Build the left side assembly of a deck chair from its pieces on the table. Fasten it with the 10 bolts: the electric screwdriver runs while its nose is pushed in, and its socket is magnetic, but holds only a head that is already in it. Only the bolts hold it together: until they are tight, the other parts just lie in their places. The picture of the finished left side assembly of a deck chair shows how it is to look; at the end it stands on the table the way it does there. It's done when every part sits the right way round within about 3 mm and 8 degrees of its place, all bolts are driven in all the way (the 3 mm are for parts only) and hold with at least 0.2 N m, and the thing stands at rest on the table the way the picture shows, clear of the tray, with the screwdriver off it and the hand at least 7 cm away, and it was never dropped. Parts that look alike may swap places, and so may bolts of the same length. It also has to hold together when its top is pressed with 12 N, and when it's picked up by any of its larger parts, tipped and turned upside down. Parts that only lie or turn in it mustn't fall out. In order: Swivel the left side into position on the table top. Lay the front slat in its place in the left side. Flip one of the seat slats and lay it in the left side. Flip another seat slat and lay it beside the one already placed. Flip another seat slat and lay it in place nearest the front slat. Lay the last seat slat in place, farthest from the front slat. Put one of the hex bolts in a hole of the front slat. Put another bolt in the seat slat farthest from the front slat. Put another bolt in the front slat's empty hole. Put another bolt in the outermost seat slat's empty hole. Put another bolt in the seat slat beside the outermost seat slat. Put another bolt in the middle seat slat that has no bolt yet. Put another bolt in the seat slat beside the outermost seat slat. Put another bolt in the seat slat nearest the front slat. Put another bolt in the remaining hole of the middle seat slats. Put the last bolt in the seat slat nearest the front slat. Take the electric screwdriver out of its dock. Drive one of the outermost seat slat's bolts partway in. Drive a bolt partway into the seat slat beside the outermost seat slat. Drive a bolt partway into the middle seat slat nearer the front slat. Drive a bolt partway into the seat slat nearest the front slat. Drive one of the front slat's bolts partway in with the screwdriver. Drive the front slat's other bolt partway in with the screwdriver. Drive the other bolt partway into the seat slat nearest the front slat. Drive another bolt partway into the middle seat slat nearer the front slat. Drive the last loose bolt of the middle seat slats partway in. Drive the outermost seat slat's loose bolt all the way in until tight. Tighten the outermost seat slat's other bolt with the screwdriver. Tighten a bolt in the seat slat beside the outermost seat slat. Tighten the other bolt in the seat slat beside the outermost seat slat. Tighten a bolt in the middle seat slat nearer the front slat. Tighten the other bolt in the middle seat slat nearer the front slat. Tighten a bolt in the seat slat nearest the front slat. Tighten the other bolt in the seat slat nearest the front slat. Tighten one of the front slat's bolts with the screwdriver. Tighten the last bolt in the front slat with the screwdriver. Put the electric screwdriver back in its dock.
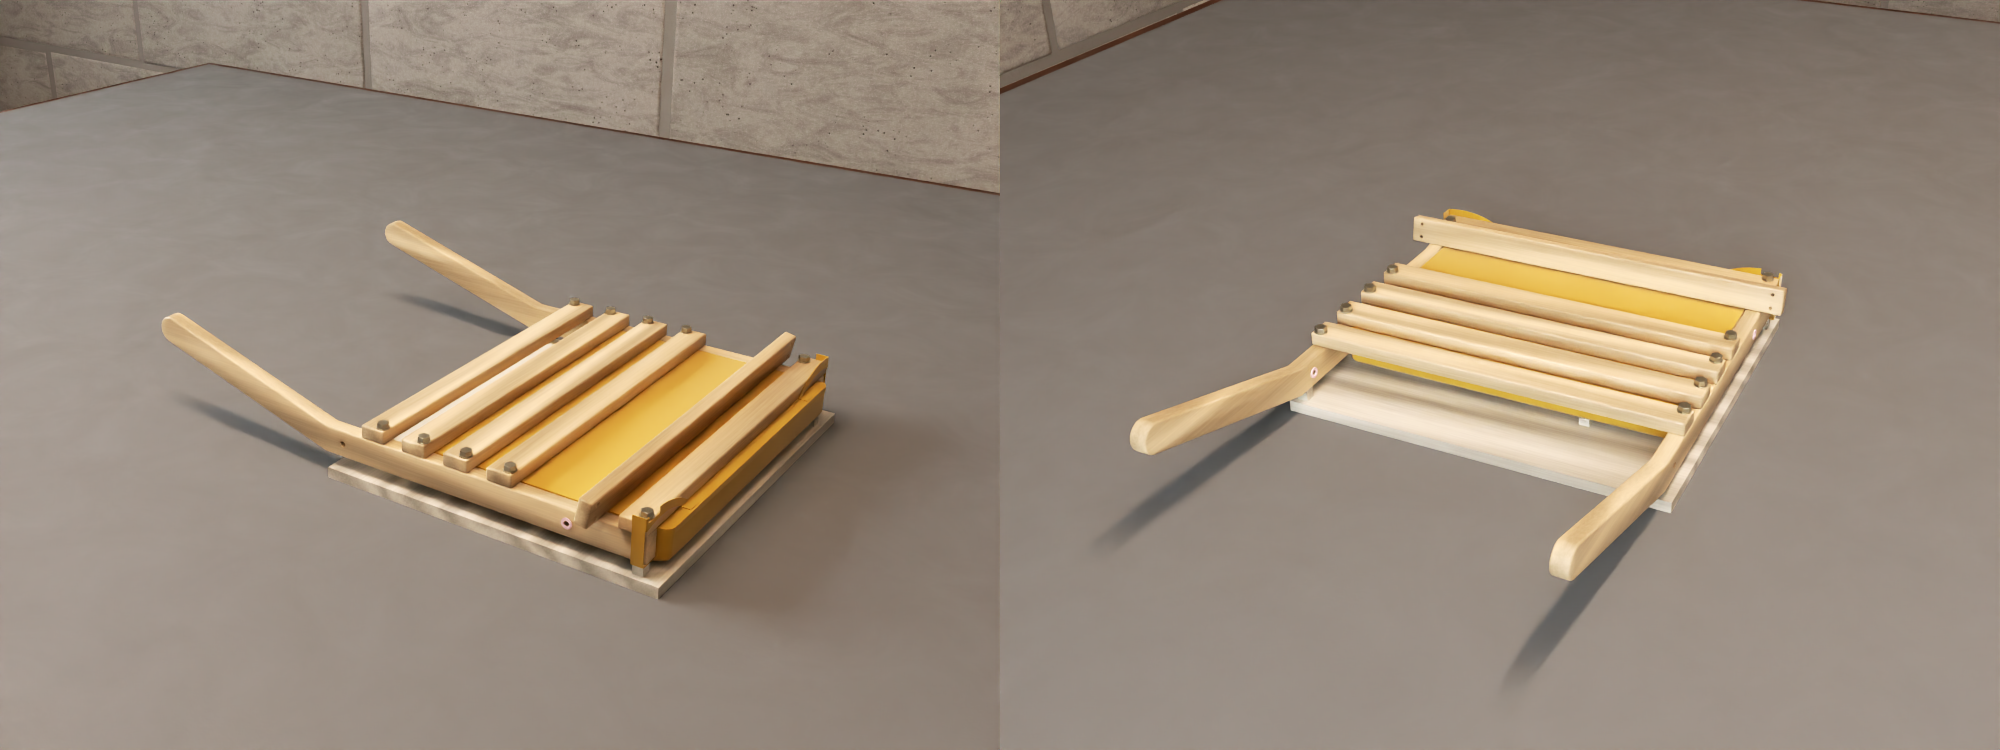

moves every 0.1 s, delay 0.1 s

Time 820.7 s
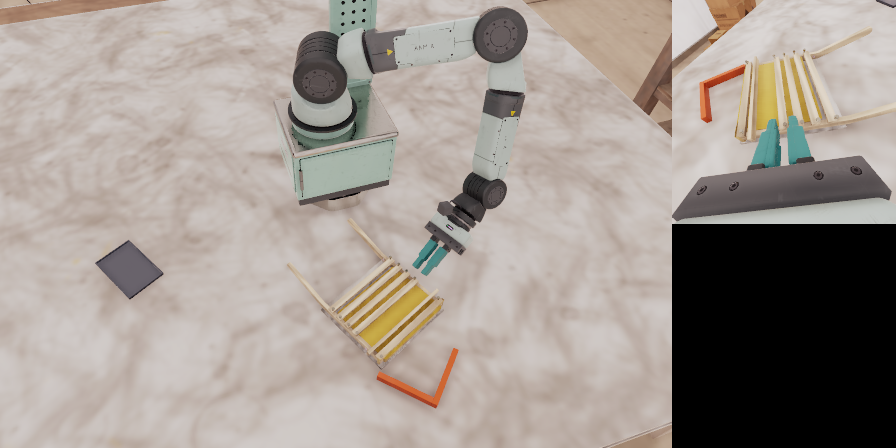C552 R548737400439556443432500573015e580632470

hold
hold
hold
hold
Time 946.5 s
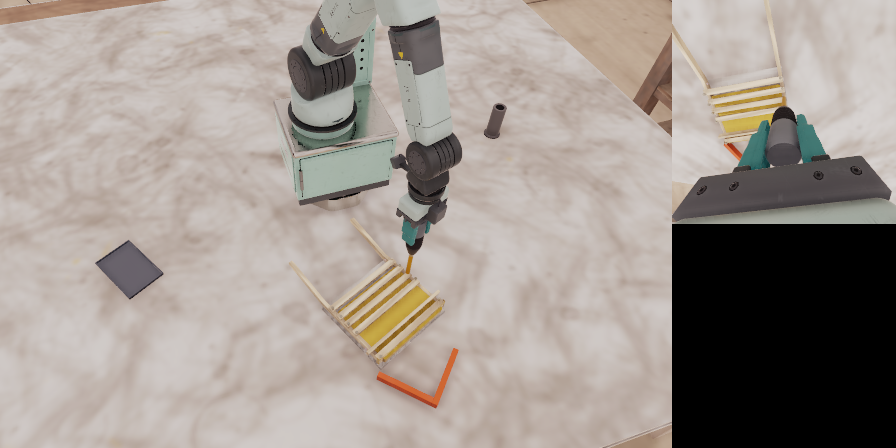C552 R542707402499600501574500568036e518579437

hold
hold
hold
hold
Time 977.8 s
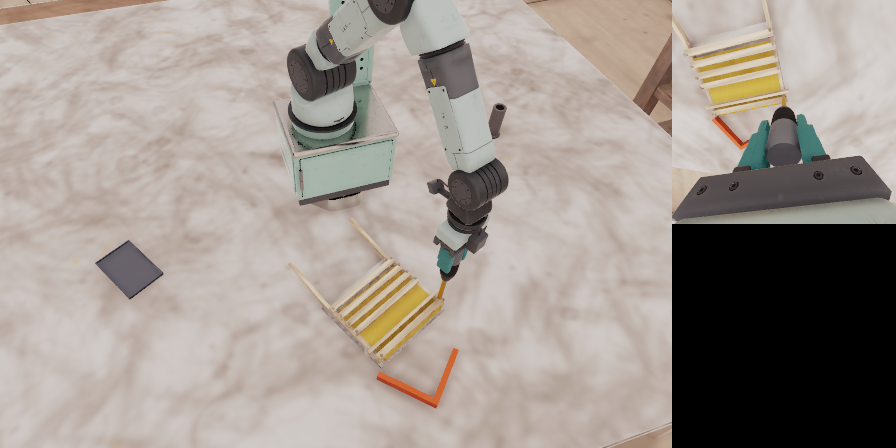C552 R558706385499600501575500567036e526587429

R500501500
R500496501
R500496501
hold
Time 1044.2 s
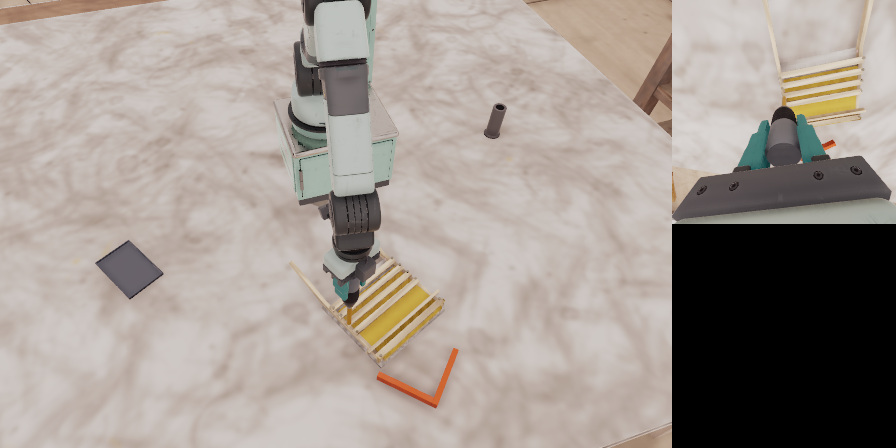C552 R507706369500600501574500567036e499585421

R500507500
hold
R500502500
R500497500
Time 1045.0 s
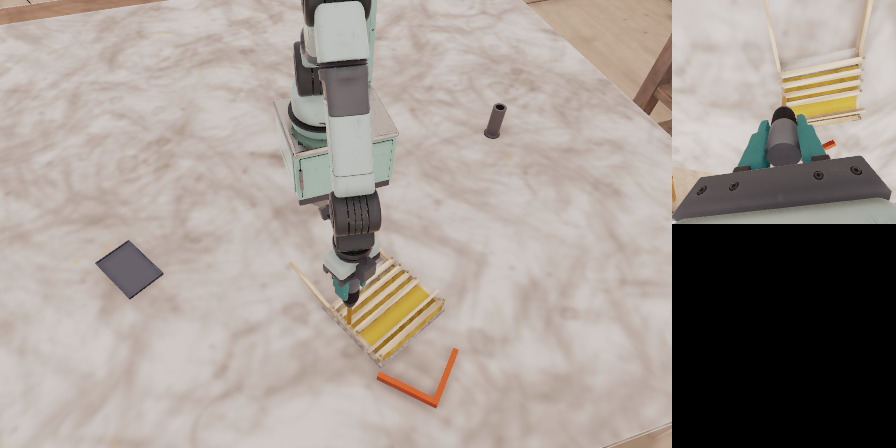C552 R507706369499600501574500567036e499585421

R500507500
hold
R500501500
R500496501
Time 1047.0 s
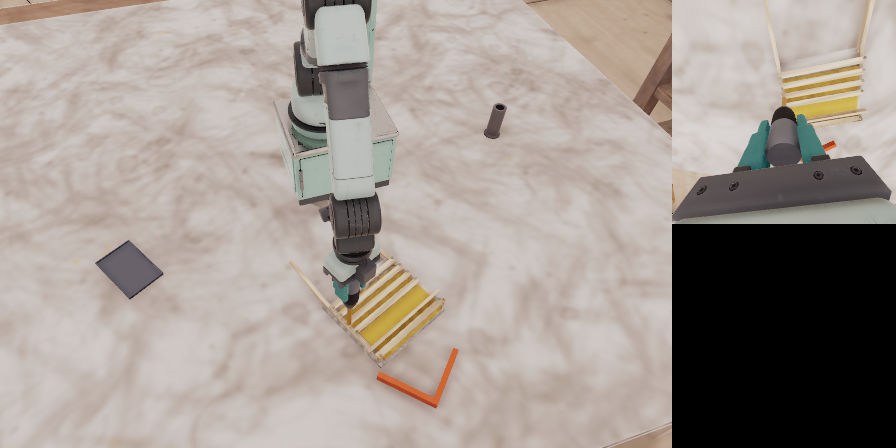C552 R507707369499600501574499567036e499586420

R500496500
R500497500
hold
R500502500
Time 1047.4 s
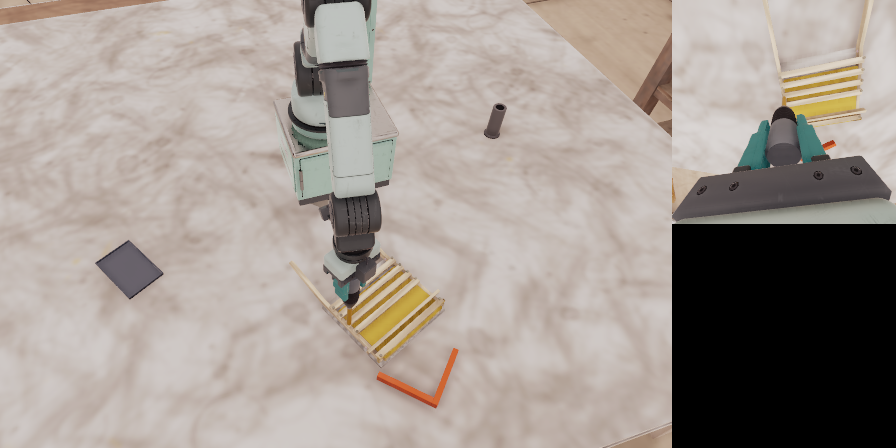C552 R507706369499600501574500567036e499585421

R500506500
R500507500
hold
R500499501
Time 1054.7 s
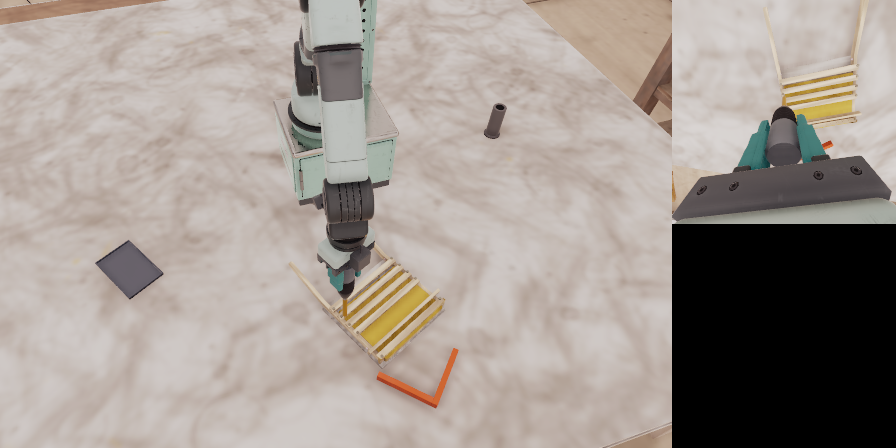C552 R505702372500600501574499567036e497582425

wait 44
R498502502
R496504504
R496505504
R498504502
R499503501
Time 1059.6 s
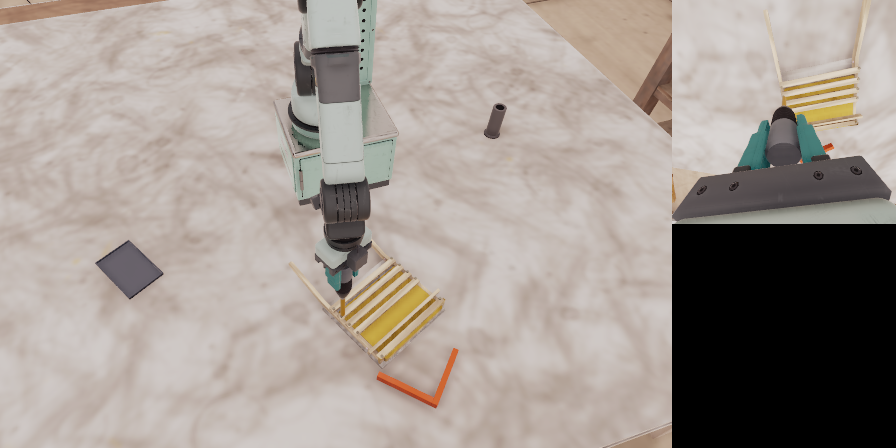C552 R503704373500600501574499567036e497582425

R499502500
R500502500
R501501500
R501502500
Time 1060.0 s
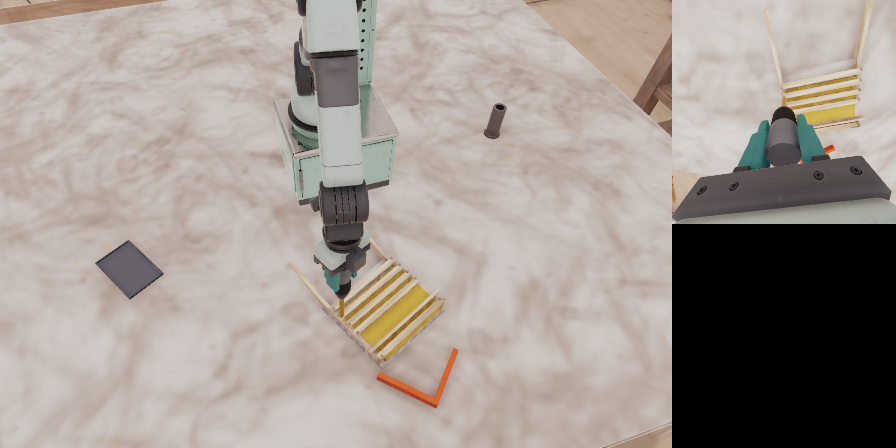C552 R503705373500600501574500567036e497583424

R500503500
R500504500
R500505500
hold
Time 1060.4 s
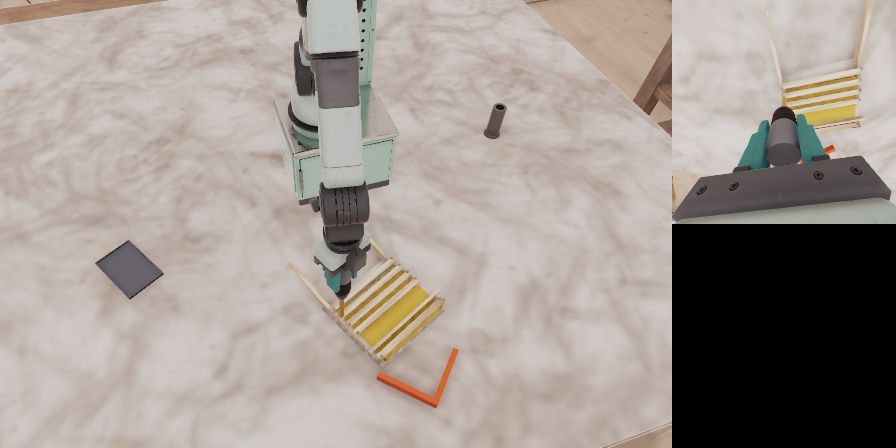C552 R503706373500600501574500567036e497583423

hold
R500500501
R499498500
R499498500
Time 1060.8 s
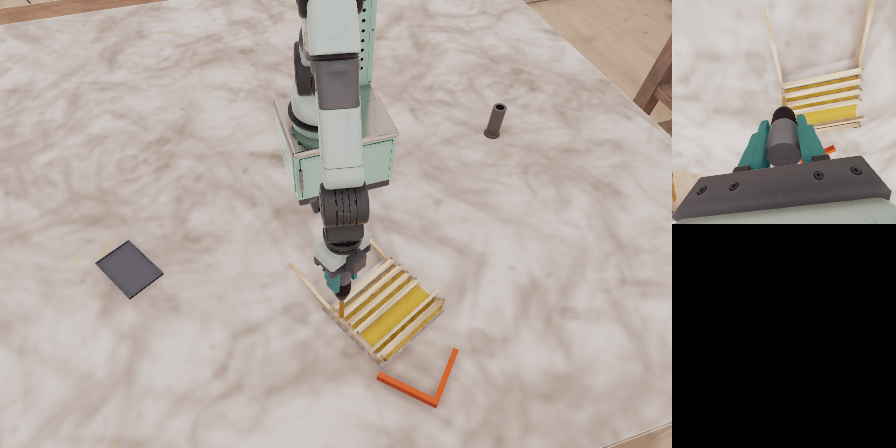C552 R503706373500600501574500567036e497583423

hold
R500498500500500501500
hold
hold
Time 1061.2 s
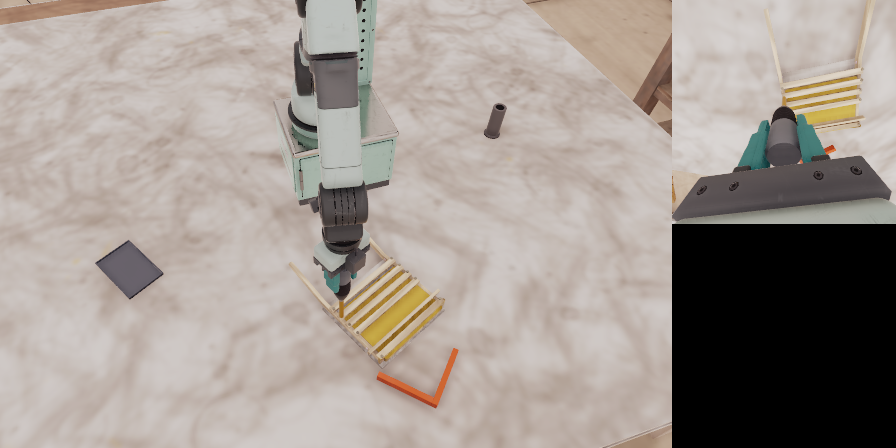C552 R503706373500600501574500567036e497583423

hold
hold
hold
hold
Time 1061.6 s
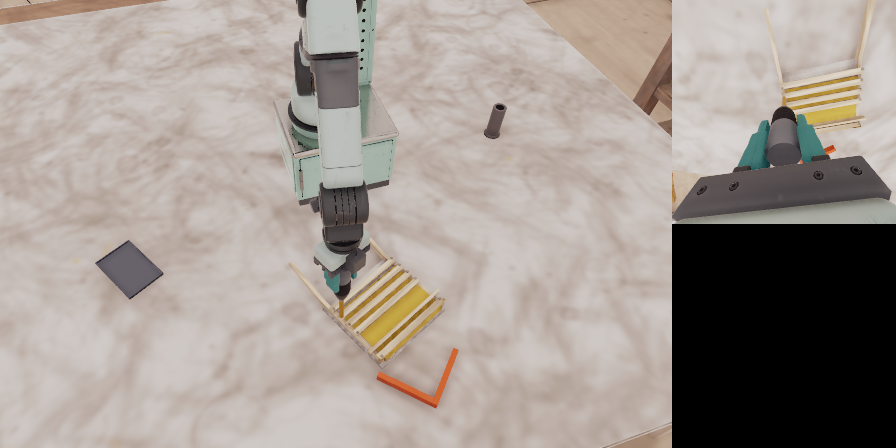C552 R503706373500600501574500567036e497583423

hold
R500501500
R499506500
R499508500
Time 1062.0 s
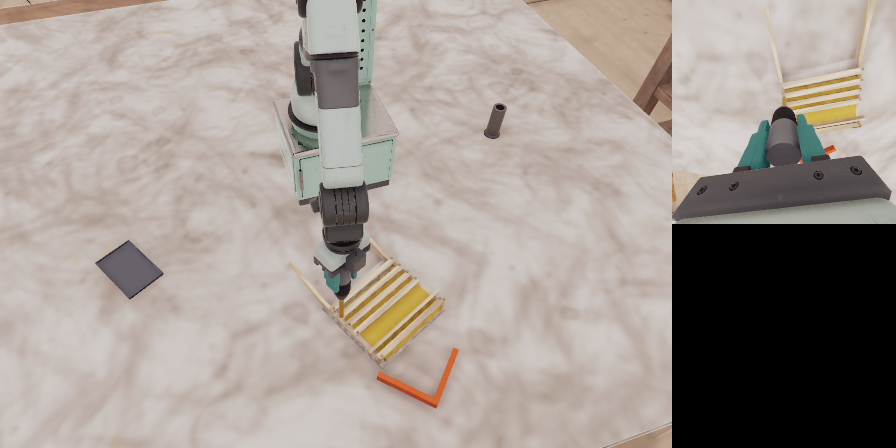C552 R503706373500600501574500567036e497583423

R499506500
R500503500
R500498501
R500497501
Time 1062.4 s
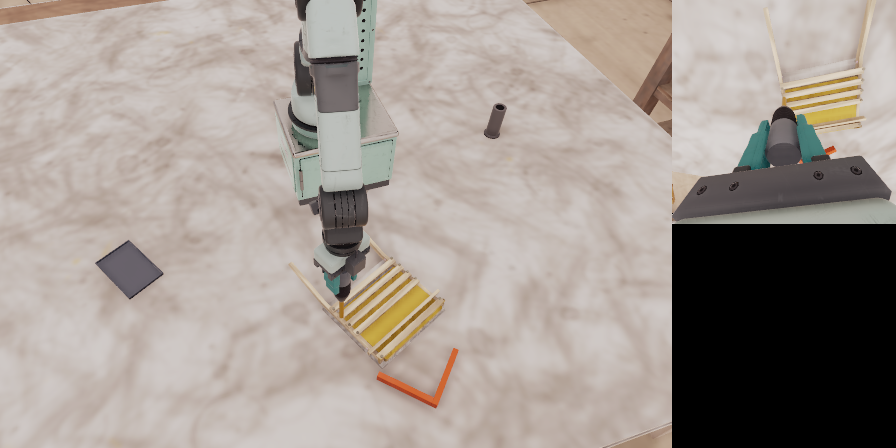C552 R503707373500600501574499567036e497584423

R500499501
R500501500
R500505500
R500507500
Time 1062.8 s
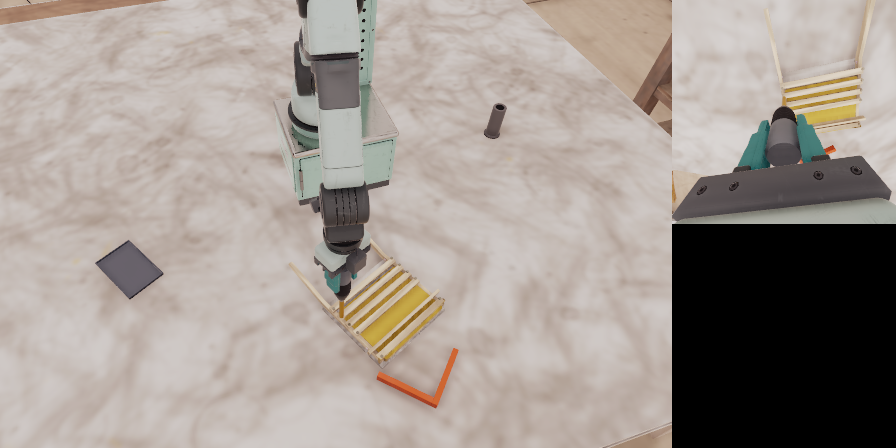C552 R503706373500600501574500567036e497583423

R500506500
R499502500
R499497500
R500496501
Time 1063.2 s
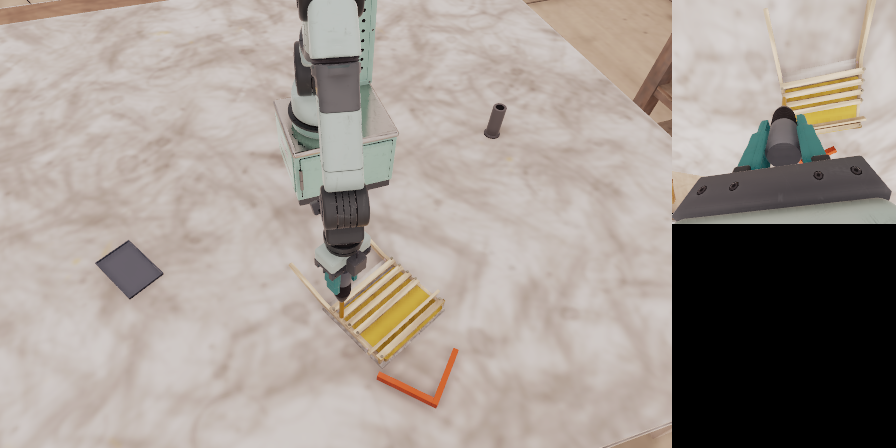C552 R503707373500600501574500567036e497584423

R500498500
R500500500
R499505500
R499507500
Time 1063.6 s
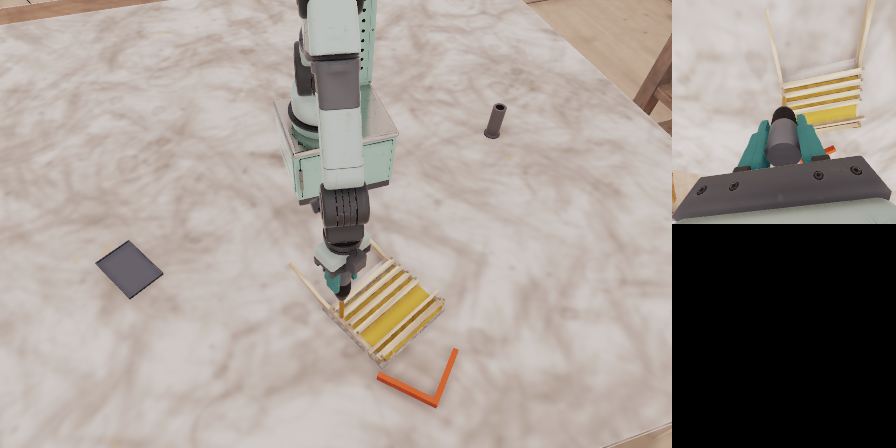C552 R503706373500600501574500567036e497584423

hold
R500502500
R500497501
R500495501
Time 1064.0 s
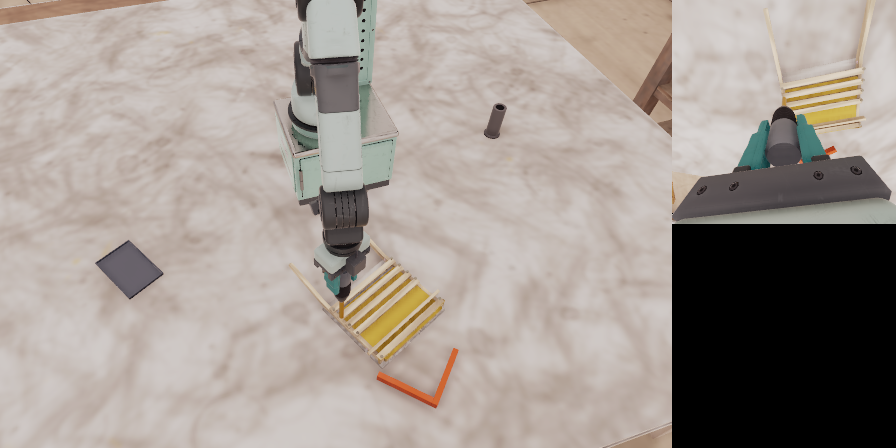C552 R503707373500600501574499567036e497584422

hold
R500500500
R499504500
R499506499
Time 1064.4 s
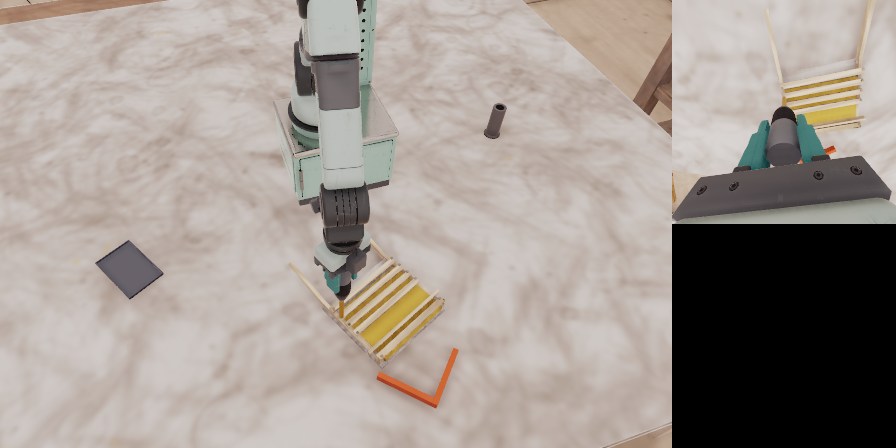C552 R503706373499600501574500567036e497584423

hold
R500501500
R500497501
R500496501
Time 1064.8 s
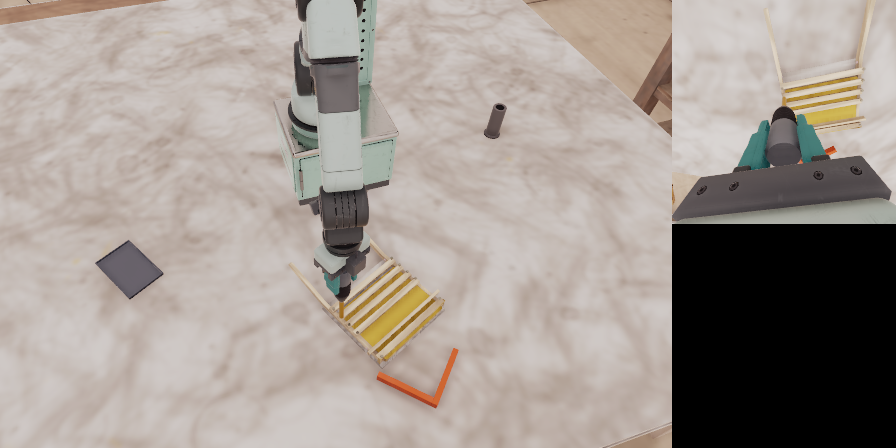C552 R503706373500600501574499567036e497584423

hold
R500500499
R500504499
R500506499
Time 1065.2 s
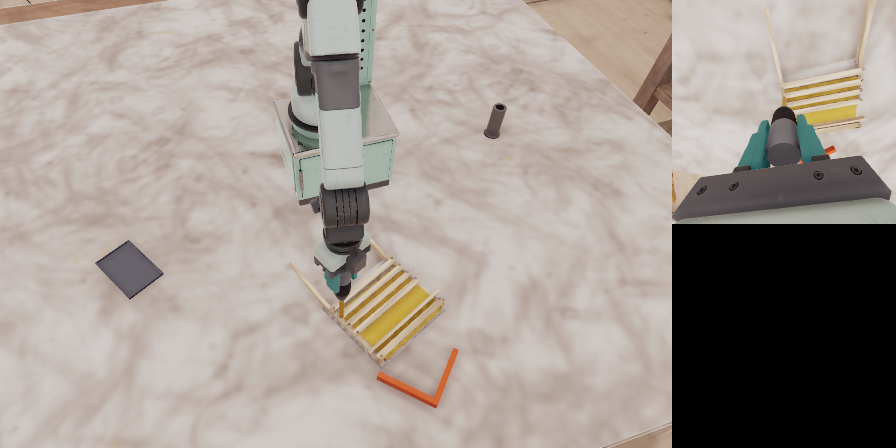C552 R503706373499600501574499567036e497584423

R500505500
R500501500
R500497500
R500495501
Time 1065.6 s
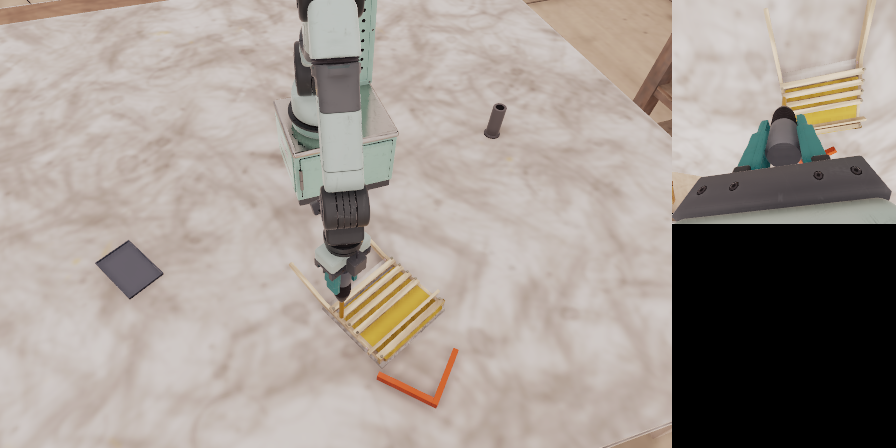C552 R503707373499600501574500567036e497584422

hold
R500499500
R500504499
R499506499
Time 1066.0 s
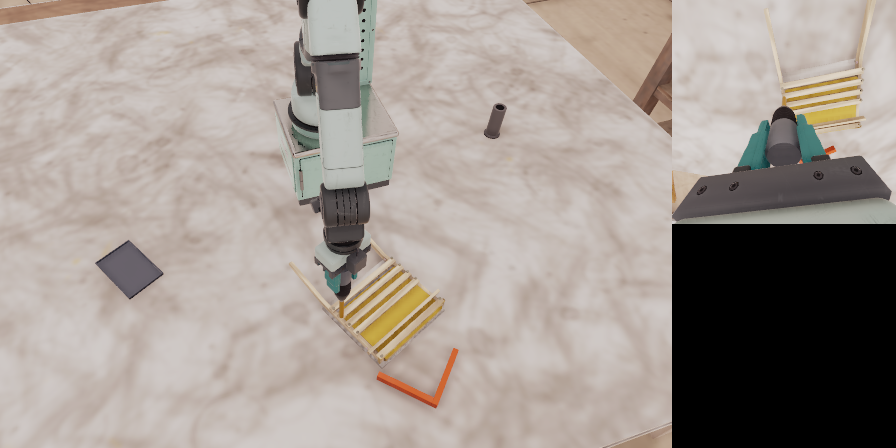C552 R503706373499600501574500567036e497584423

R499506500
R500502500
R500497500
R500495500
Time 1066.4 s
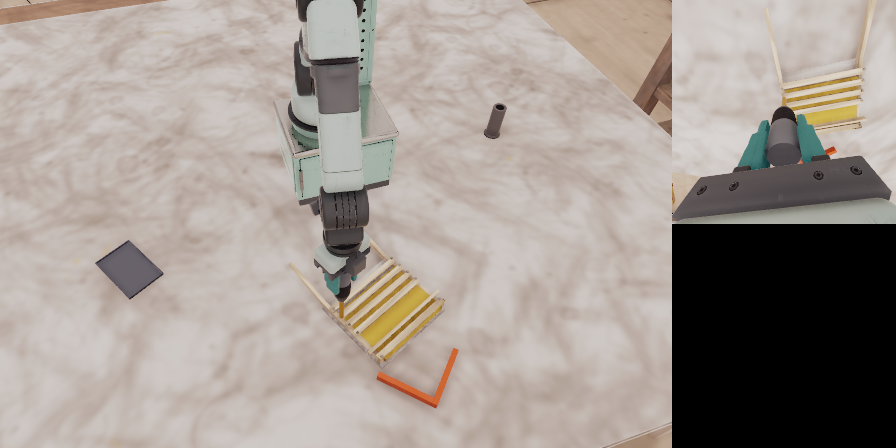C552 R503707373500600501574499567036e497584422

hold
R500500500
R499504499
R499507499
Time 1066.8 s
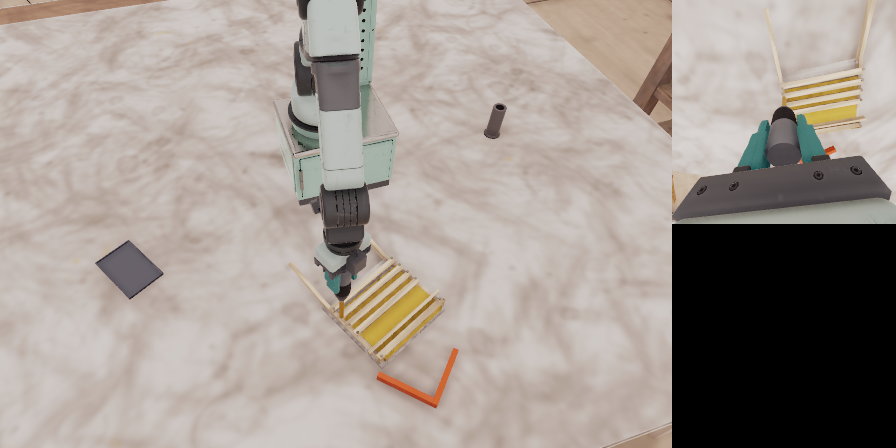C552 R503706373499600501574500567036e497584423

hold
R500501500
R500497500
R500495500
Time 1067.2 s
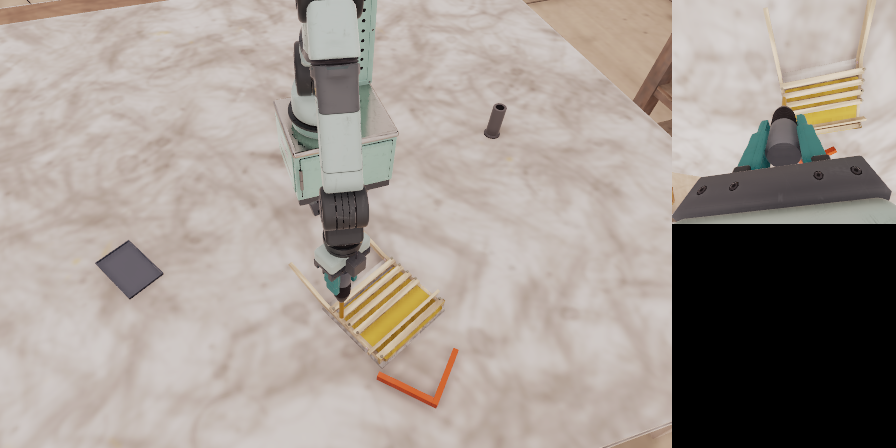C552 R503707373500600502574499567036e497584422

R500498500
hold
R500499500
hold
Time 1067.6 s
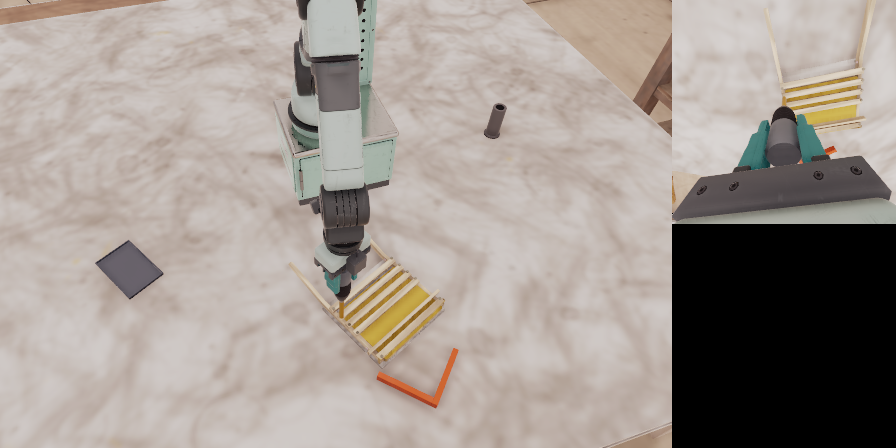C552 R503706373499600501574500567036e497584423

hold
hold
hold
hold
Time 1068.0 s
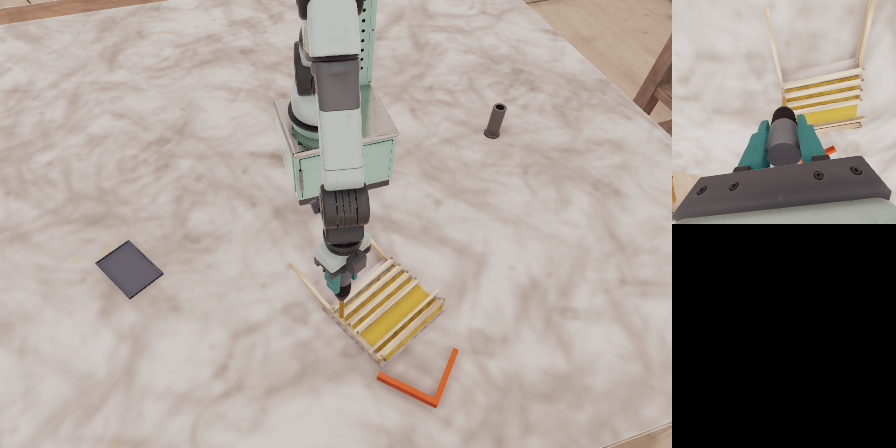C552 R503706373499600501574500567036e497584423

hold
hold
hold
hold
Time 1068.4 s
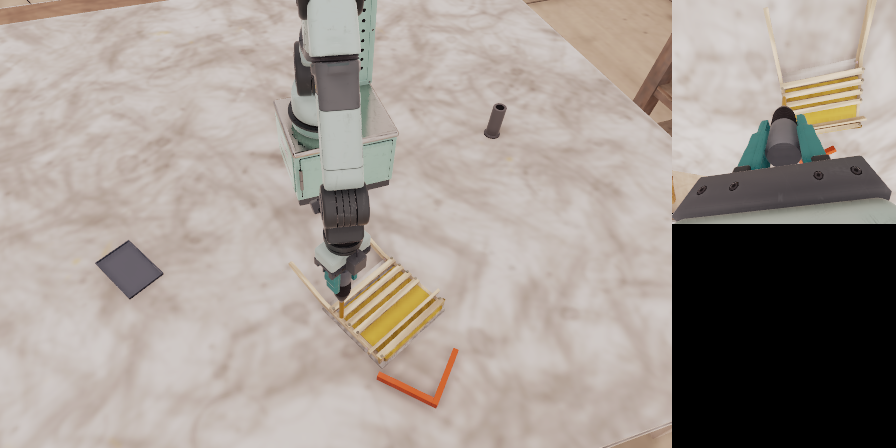C552 R503706373499600501574500567036e497584423

hold
hold
hold
hold
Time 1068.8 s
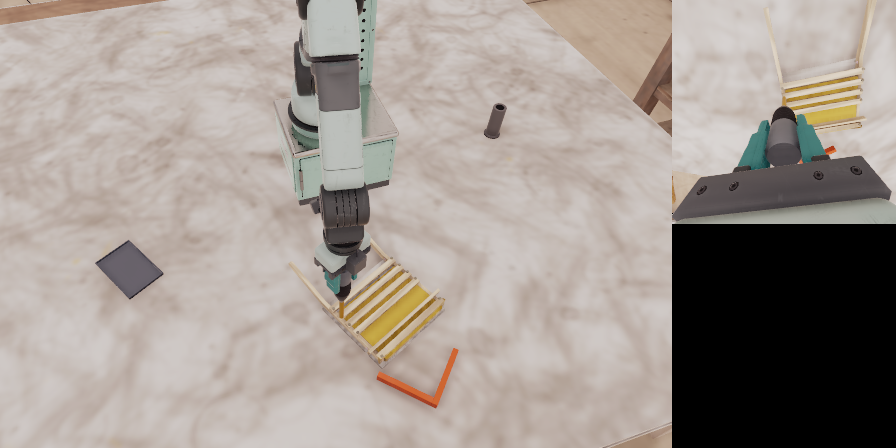C552 R503706373499600501574500567036e497584423

hold
hold
hold
hold
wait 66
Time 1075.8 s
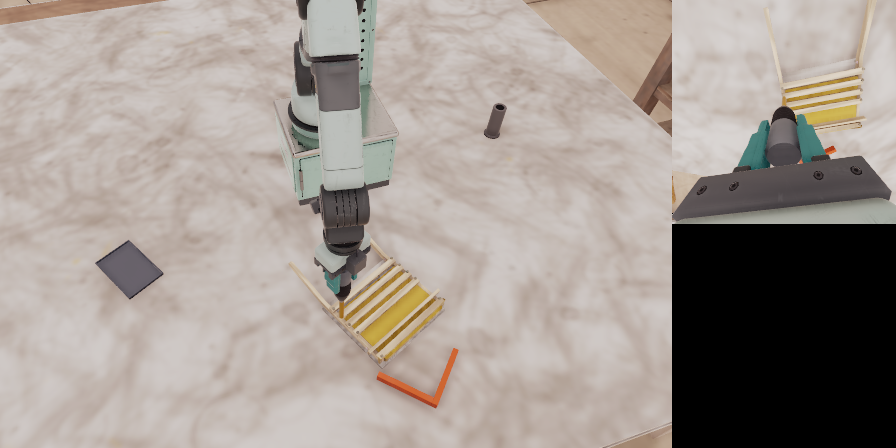C552 R503706373499600501574500567036e497584423

hold
R499498500499500500500
R498497501498500499500
R495497505495500496500
R492498510493500494500
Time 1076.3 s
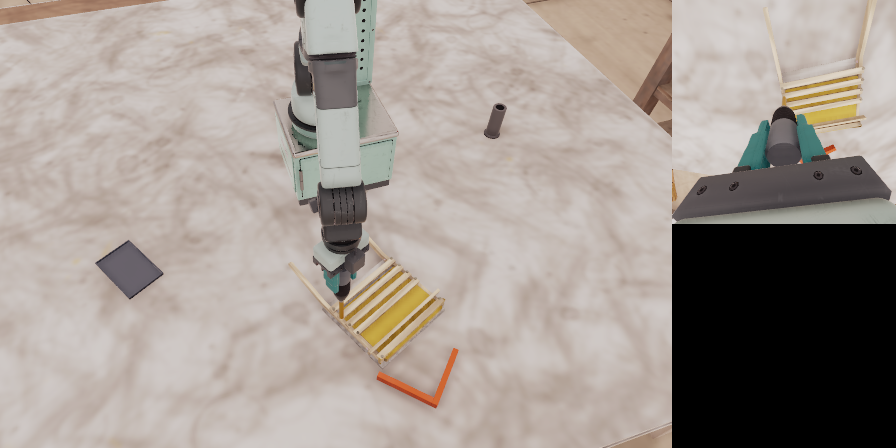C552 R502706374503600497574500567036e494582425

R491498511492500493500
R491499510492500493500
R491500509493500493500
R492501509494500494500
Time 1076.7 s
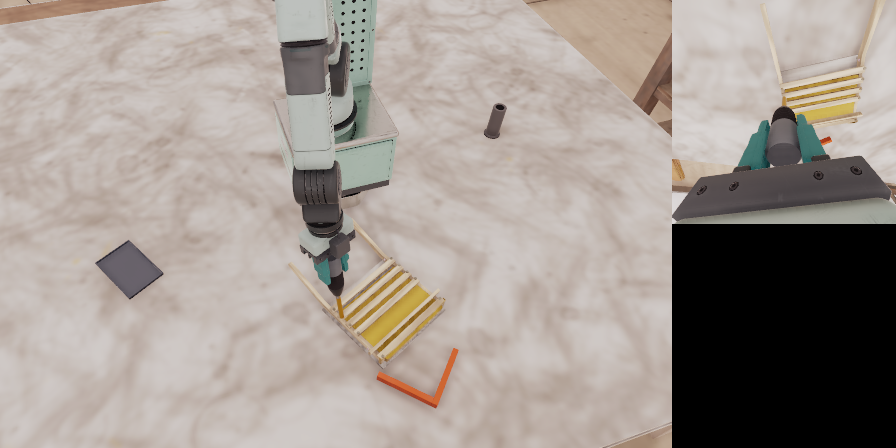C552 R499706378512598486574500567036e486580429

R492501509494500494500
R492501509493500494500
R492502509493500493500
R493502508494500494500
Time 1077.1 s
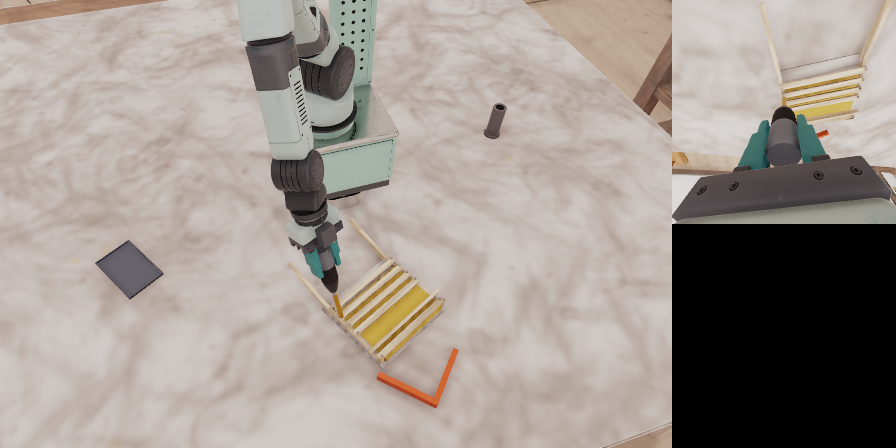C552 R495708382521595476574500567036e472580432

R496500505496500496500
hold
R500494499502500501500
R502489498504500503500
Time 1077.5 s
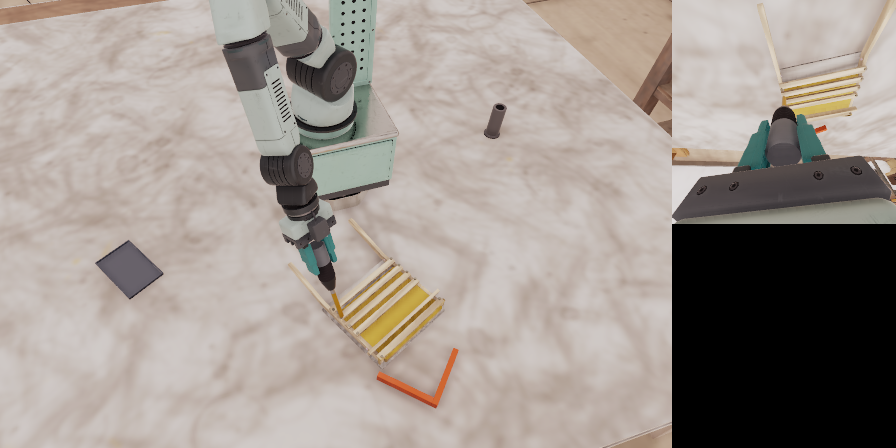C552 R494708384526593472574500567036e461582435

R505489494507500506500
R507492491509499508500e545493492
R509492489510499510500
R510493489511500511500
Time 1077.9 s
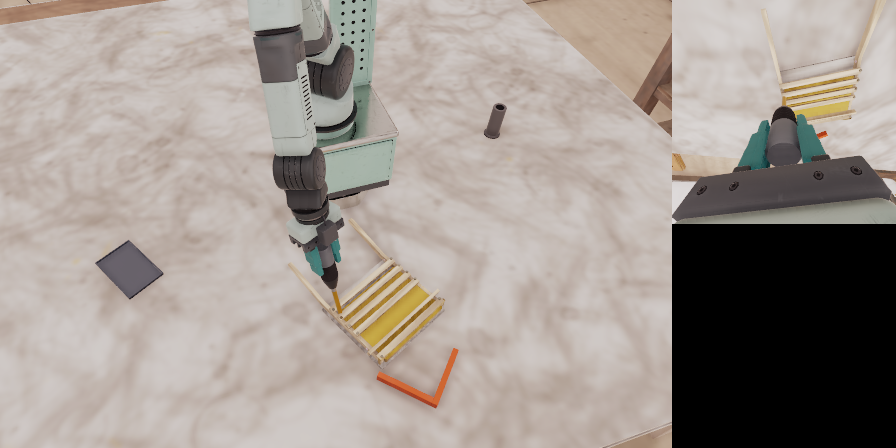C552 R496703380514598486574499568036e481578433

R510494490511500511500
R509496491511500511500
R505498494507500507500
R502499498
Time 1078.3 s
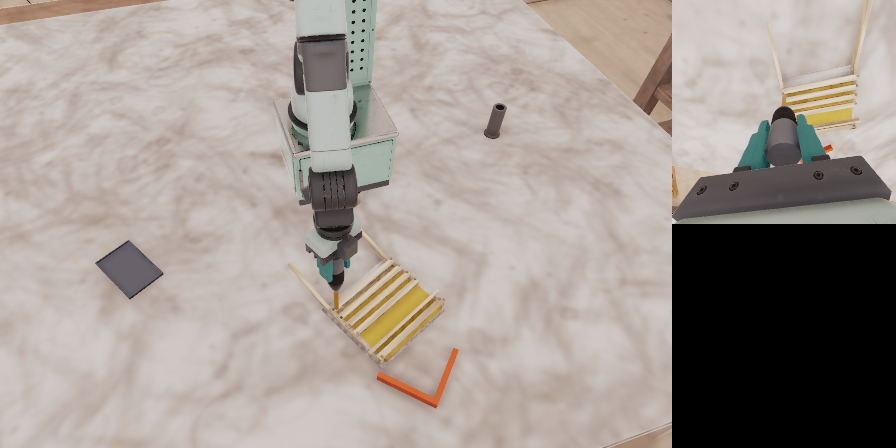C552 R500702376500600500574500568036e493580428

hold
hold
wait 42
R498501501
R496503501
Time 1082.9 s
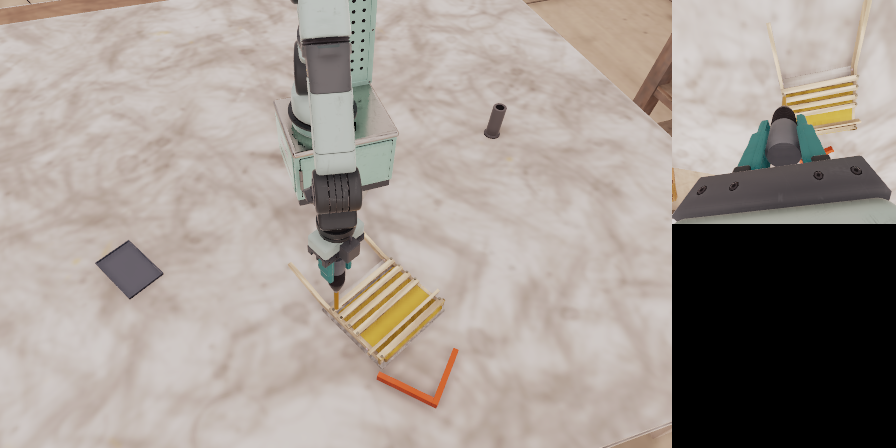C552 R500702376500600500574500568036e494580428

R496504502
R497504502
R498503501
R499502501
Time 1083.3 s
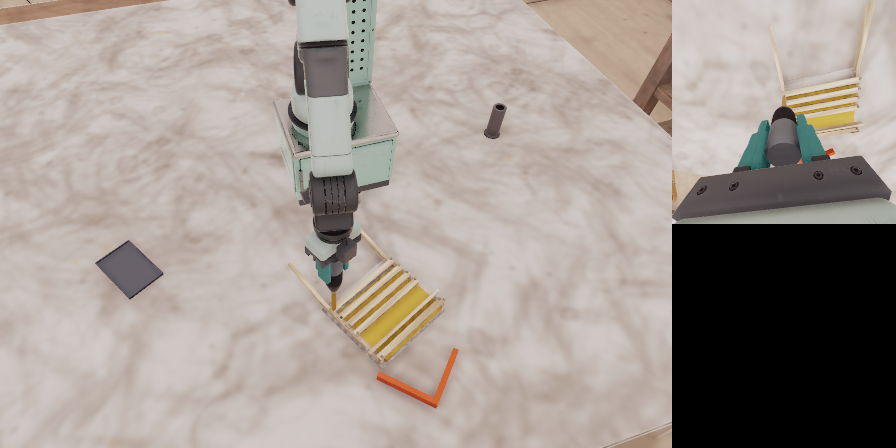C552 R498704377500600501574500568036e493581426

R500502500
R501502500
R501502500
R500503500500500500500
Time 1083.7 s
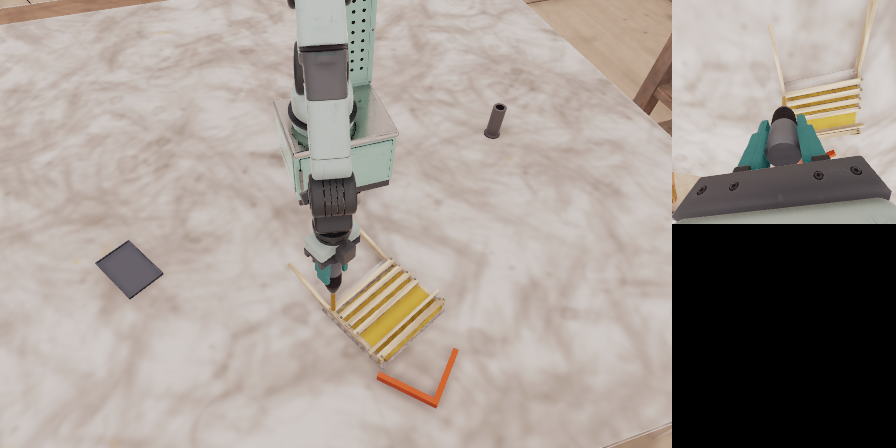C552 R499705377499600501574500568036e493581426

R500504501
R500504501
R500504501
hold
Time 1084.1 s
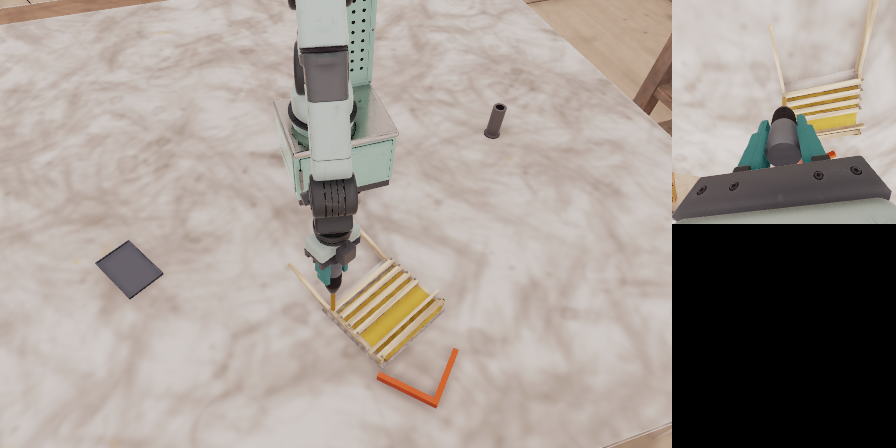C552 R498706377499600501574500568036e494582425

R501501500
R500498499
hold
hold
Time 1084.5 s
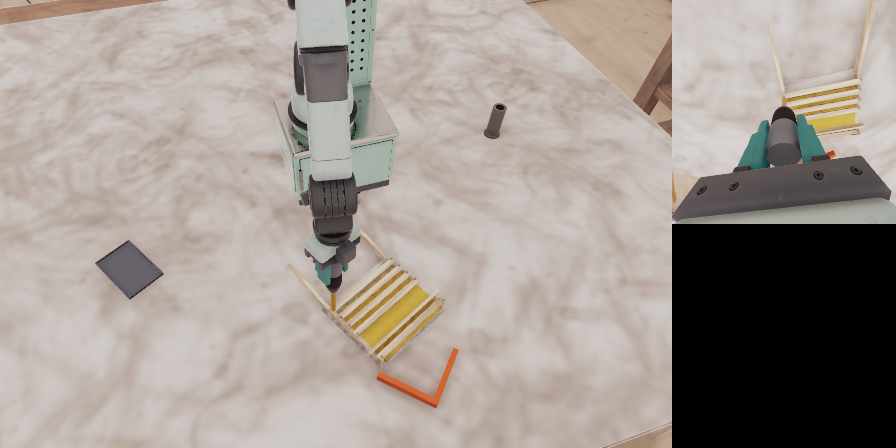C552 R498706377500600501574500568036e493582426

R500498500
hold
hold
hold
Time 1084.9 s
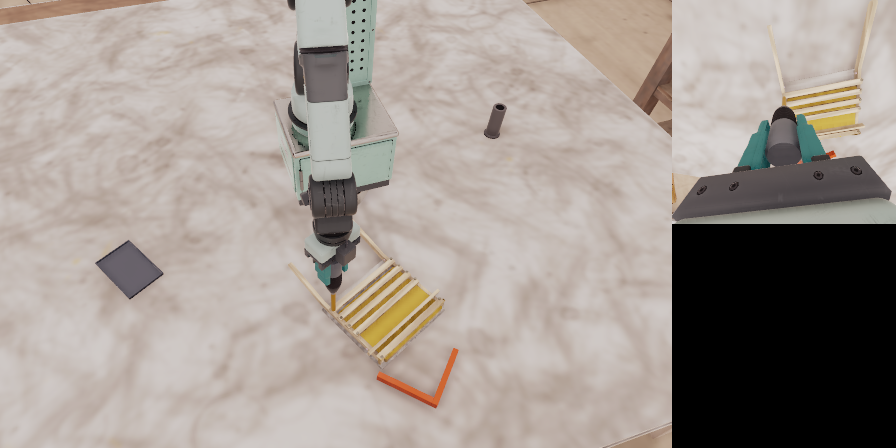C552 R498706377500600501574500568036e493582426

hold
hold
hold
hold
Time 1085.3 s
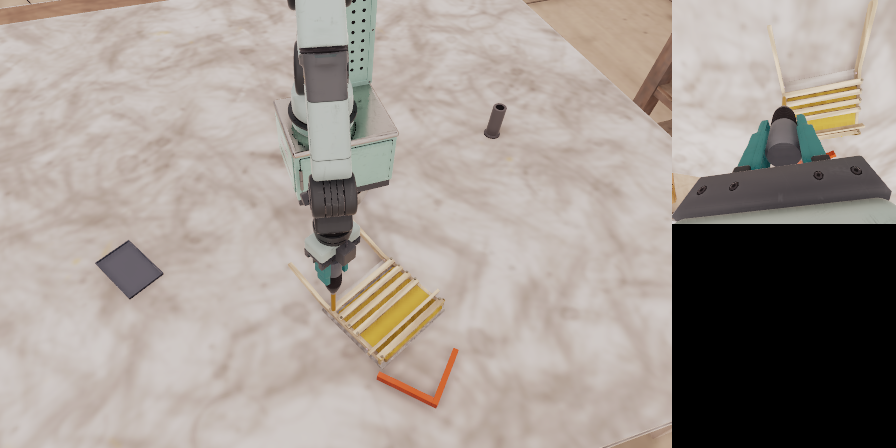C552 R498706377500600501574500568036e493582426

R500500500
R500505499
R500507499
R500506500
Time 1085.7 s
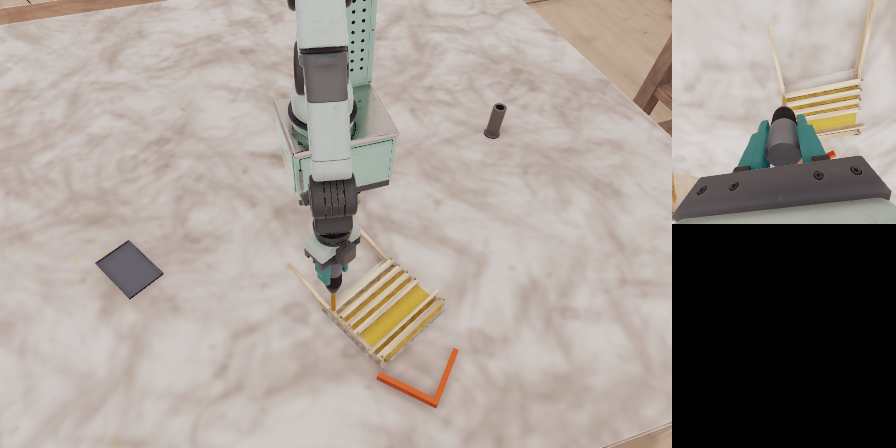C552 R499706377500600501574499568036e493582425

R500502500
R501498501
R501496501
hold
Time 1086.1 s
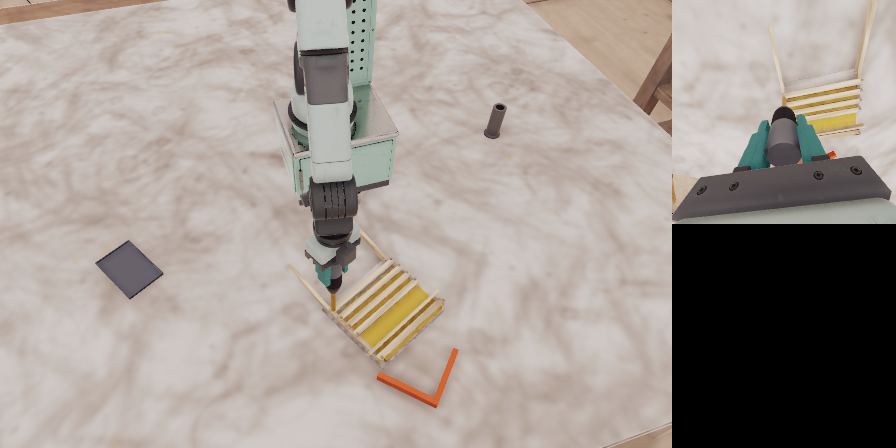C552 R499706377499600501574500568036e494582425

R500500500
R499505499
R499507499
R500505500
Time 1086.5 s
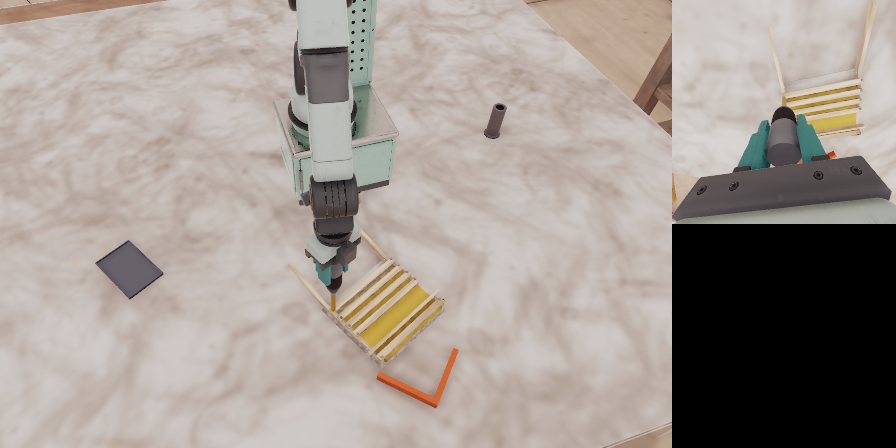C552 R499706377499600501574500568036e493582425

R500502500
R500497501
R500496501
hold
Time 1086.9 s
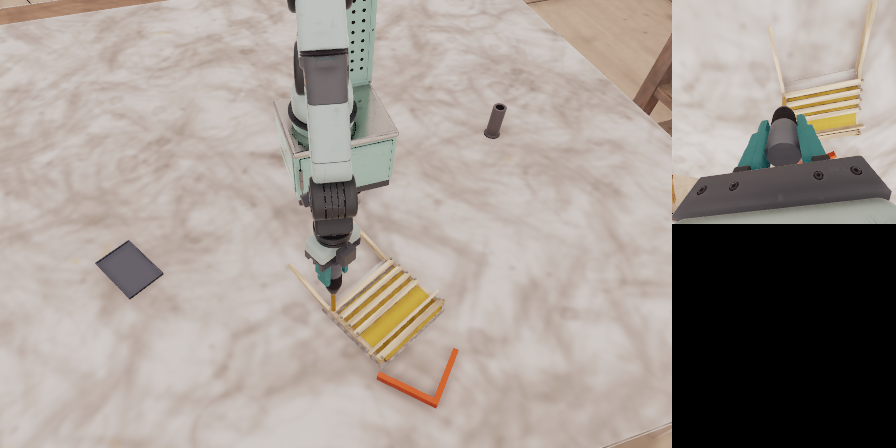C552 R499706377500600501574500568036e493582425

R500500500
R500504499
R500507499
hold
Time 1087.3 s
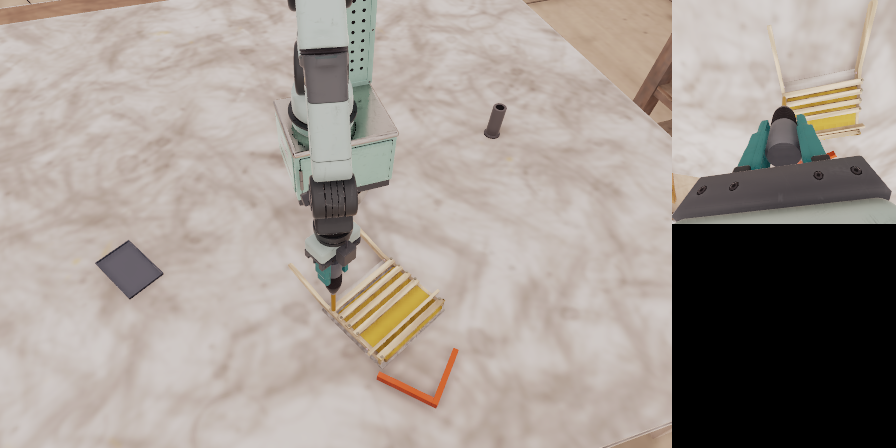C552 R499706377500600501574500568036e493582425

R500501500
R500498500
R501496500
hold
